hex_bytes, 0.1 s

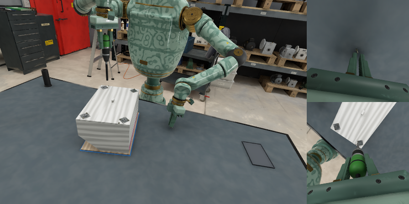R -200 196 807, 0 100 0, -71 1 -71, 35. L 148 545 715, -13 98 -12, 22 -8 -97, 8. Base. Camera 574, 5 51 86, 100 -10 0

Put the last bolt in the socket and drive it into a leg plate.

800800800800800800C617FE8037FD7E17B2719EB9800800800
